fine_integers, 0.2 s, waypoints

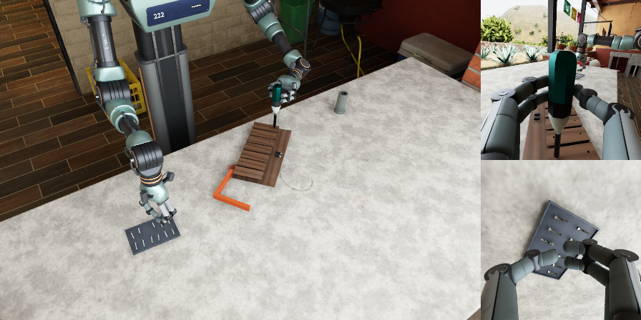R 554 -337 49, 13 -9 -99, 89 44 8, 6, tips 0 -12 129, 12 11 130, -12 11 131. L 378 240 173, 49 -87 5, -87 -49 1, 27, tips 0 23 145, 12 -21 147, -12 -21 146. Base. Camera 1252 -496 964, -59 39 -70, 55 84 0
55403,-33707,4850,15828,25283,-36,573,0,-1180,12916,1151,1075,13034,-1152,1130,13085,37804,24028,17279,15341,-8843,16048,2717,0,2309,14471,1151,-2102,14671,-1152,-2134,14575,0,0,0

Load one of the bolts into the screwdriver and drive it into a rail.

55419,-33686,4836,15829,25287,-39,575,0,-1196,12933,1151,1137,13060,-1151,1140,13078,37740,24025,16873,15378,-8854,16025,1266,0,-400,13267,1152,186,13782,-1151,-99,13829,0,-2,-1
